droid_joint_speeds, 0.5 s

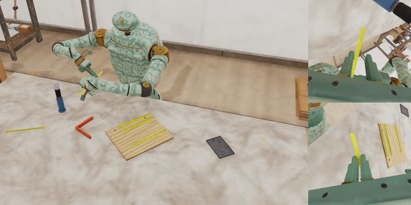R joints 91 48 -63 123 -91 83 -116, 417 -62 186, -18 68 -71, 33 72 61, 6. L joints 94 18 -67 77 147 -96 -93, 539 -39 174, -35 -70 -63, 17 -71 69, 25. Torso joints 175. Base. Camera 1582 1124 1240, -66 -43 -61, -54 84 0

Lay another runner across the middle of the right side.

[0.00, 0.00, 0.00, 0.00, 0.00, 0.00, 0.00, 0.97, -0.08, -0.08, -0.02, 0.04, -0.15, 0.12, 0.00, 0.86, 0.000, 0.000, 0.000, 0.000]
